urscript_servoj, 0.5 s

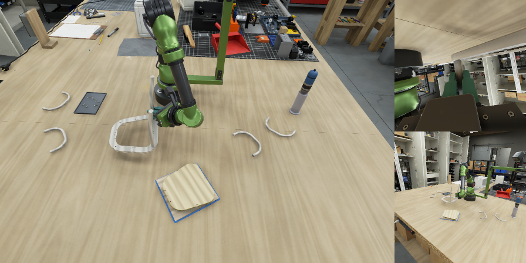R joints 1 38 21 121 -75 112 -42, 217 -53 90, -55 -72 -41, 80 -60 -1, 13. Camera 835 110 656, -68 1 -73, -2 100 3
servoj([0.0190, 0.6567, 0.3679, 2.1047, -1.3059, 1.9581, -0.7285])
rq_move(221)

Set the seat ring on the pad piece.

servoj([-0.2661, 0.8006, 0.3017, 1.7178, -1.4839, 2.2468, -1.0337])
rq_move(255)
